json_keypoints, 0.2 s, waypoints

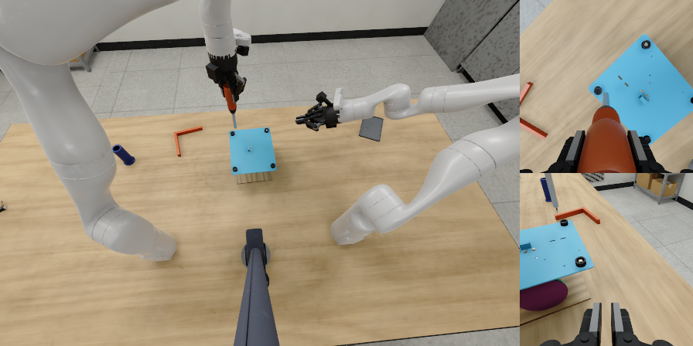R 463 -219 175, 31 80 -51, 93 -36 -1, 8. L 456 44 330, 1 -2 -100, -67 -74 1, 37. Camera -96 -5 807, 47 -4 -88, -8 -100 0
{"right": {"points": [426.4, -315.1, 236.2, 449.9, -213.5, 175.2, 476.4, -223.7, 175.0]}, "left": {"points": [455.0, 46.6, 449.9, 436.9, 23.2, 330.2, 474.8, 65.3, 329.7]}}

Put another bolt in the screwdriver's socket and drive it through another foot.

{"right": {"points": [424.4, -339.7, 238.5, 458.2, -248.1, 167.2, 483.7, -262.3, 167.0]}, "left": {"points": [460.9, 59.0, 429.9, 456.1, 50.0, 309.9, 469.7, 65.2, 310.0]}}
